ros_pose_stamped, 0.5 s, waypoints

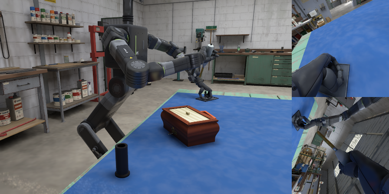R 518 16 324, 80 60 -6, -56 78 28, 0, tips 18 63 118, 20 80 126, 4 44 123, -12 60 120, -28 86 110. L 444 325 -3, -3 -26 -97, -100 2 2, 0, tips 18 -40 104, 19 -54 106, 7 -44 64, -10 -41 57, -21 -41 52. Base. Camera 597 -1252 401, -35 91 -24, 93 36 -1
right_pose: {position: {x: 0.5185, y: 0.0164, z: 0.3238}, orientation: {x: -0.130, y: 0.716, z: 0.306, w: 0.614}}
right_gripper: {position: 0.0000}
right_thumb: {thumb_x: 0.0176, thumb_y: 0.0627, thumb_z: 0.1177}
right_index: {index_x: 0.0204, index_y: 0.0797, index_z: 0.1260}
right_middle: {middle_x: 0.0038, middle_y: 0.0444, middle_z: 0.1227}
right_ring: {ring_x: -0.0124, ring_y: 0.0595, ring_z: 0.1201}
right_little: {little_x: -0.0276, little_y: 0.0855, little_z: 0.1096}
left_pose: {position: {x: 0.4435, y: 0.3250, z: -0.0034}, orientation: {x: 0.697, y: -0.706, z: 0.083, w: 0.101}}
left_gripper: {position: 0.0000}
left_thumb: {thumb_x: 0.0181, thumb_y: -0.0403, thumb_z: 0.1044}
left_index: {index_x: 0.0191, index_y: -0.0540, index_z: 0.1056}
left_middle: {middle_x: 0.0066, middle_y: -0.0438, middle_z: 0.0638}
left_ring: {ring_x: -0.0097, ring_y: -0.0414, ring_z: 0.0570}
left_little: {little_x: -0.0214, little_y: -0.0407, little_z: 0.0517}
base: {forward: 0.0000, left: 0.0000, turn_left: 0.000}

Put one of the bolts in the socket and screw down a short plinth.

right_pose: {position: {x: 0.5186, y: 0.0165, z: 0.3243}, orientation: {x: -0.129, y: 0.718, z: 0.306, w: 0.612}}
right_thumb: {thumb_x: 0.0196, thumb_y: 0.0879, thumb_z: 0.1000}
right_index: {index_x: 0.0200, index_y: 0.0747, index_z: 0.1262}
right_middle: {middle_x: 0.0054, middle_y: 0.0347, middle_z: 0.1178}
right_ring: {ring_x: -0.0123, ring_y: 0.0598, ring_z: 0.1199}
right_little: {little_x: -0.0275, little_y: 0.0856, little_z: 0.1096}
left_pose: {position: {x: 0.4419, y: 0.3247, z: -0.0075}, orientation: {x: 0.697, y: -0.705, z: 0.081, w: 0.103}}
left_thumb: {thumb_x: 0.0181, thumb_y: -0.0435, thumb_z: 0.1032}
left_index: {index_x: 0.0192, index_y: -0.0513, index_z: 0.1053}
left_middle: {middle_x: 0.0066, middle_y: -0.0445, middle_z: 0.0630}
left_ring: {ring_x: -0.0107, ring_y: -0.0425, ring_z: 0.0558}
left_little: {little_x: -0.0211, little_y: -0.0408, little_z: 0.0515}
